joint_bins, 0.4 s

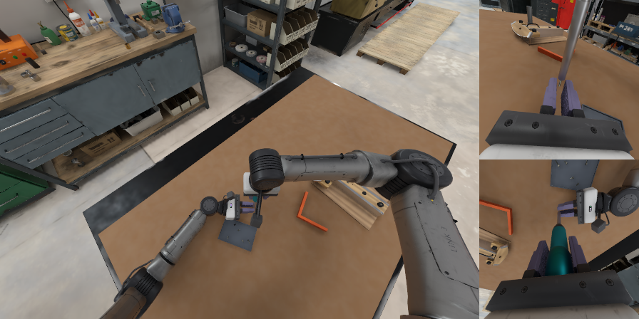R joints 79 28 -86 122 80 -94 94, 392 -58 268, 2 0 -100, 0 100 0, 34. L joints 9 14 -37 91 97 -54 95, 390 -47 75, 0 -99 -13, -100 0 0, 12. Torso joints 393. Base. Head 0 60. Camera 227 0 766, 50 0 -87, 0 -100 0

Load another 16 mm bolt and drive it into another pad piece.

130 128 130 128 131 127 128 0 127 131 130 129 131 126 126 33 128 128 128 128 128 128
